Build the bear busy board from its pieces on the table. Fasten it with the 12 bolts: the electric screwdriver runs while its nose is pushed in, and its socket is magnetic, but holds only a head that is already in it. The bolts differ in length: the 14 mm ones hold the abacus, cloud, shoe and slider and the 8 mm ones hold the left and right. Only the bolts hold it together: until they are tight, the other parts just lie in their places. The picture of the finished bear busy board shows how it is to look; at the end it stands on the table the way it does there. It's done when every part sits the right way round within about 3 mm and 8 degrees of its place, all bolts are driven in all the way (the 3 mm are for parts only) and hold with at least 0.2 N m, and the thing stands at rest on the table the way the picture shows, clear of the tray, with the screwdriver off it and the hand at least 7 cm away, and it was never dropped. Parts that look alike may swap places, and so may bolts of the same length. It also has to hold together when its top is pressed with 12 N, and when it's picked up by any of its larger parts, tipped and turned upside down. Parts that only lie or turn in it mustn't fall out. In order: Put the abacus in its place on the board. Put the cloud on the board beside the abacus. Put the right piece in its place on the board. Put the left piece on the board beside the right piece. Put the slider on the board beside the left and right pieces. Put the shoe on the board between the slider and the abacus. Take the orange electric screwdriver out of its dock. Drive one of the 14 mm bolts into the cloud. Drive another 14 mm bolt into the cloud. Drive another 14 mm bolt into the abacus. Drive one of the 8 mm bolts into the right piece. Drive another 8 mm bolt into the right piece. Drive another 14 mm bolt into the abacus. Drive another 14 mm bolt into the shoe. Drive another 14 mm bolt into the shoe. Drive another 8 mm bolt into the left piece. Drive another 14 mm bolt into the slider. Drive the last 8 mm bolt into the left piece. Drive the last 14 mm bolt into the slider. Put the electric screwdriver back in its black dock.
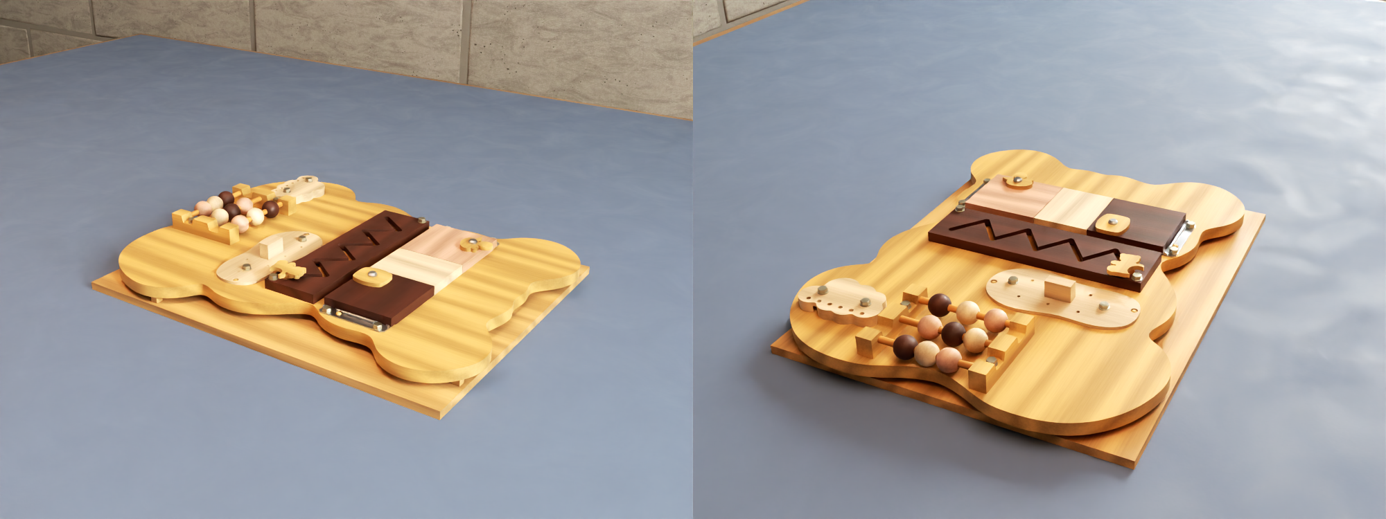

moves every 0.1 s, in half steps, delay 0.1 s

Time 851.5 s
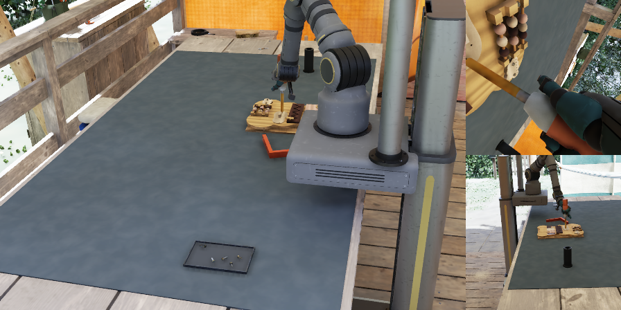C527 R543672730558541570421507561000t557579566i517526567m504521555e546579647

hold
hold
hold
hold
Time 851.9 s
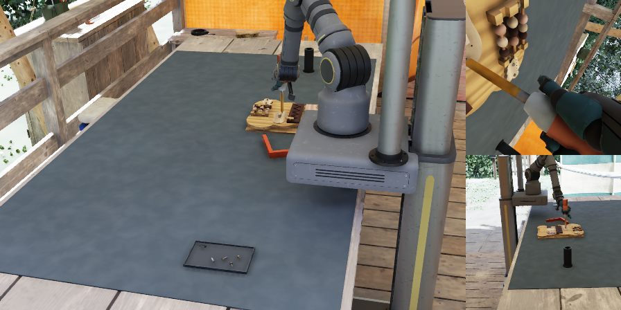C527 R543672730558541570421507561000t557579566i517526567m504521555e546579647

hold
R500506500
hold
hold
